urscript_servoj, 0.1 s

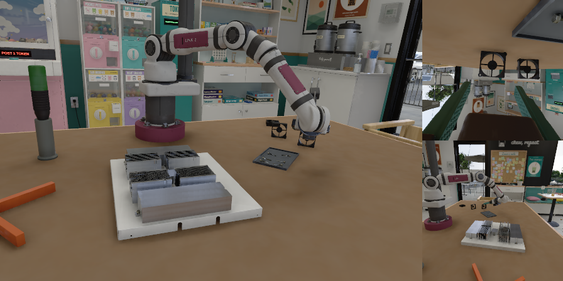R joints -26 76 59 27 109 9, 299 386 75, -68 65 -33, -70 -71 4, 69. Camera 949 -277 298, -85 43 -30, 43 90 5
servoj([-0.4543, 1.3287, 1.0251, 0.4715, 1.9093, 0.1567])
rq_move(35)

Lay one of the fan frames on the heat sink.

servoj([-0.4601, 1.3824, 1.0096, 0.5167, 1.9363, 0.1042])
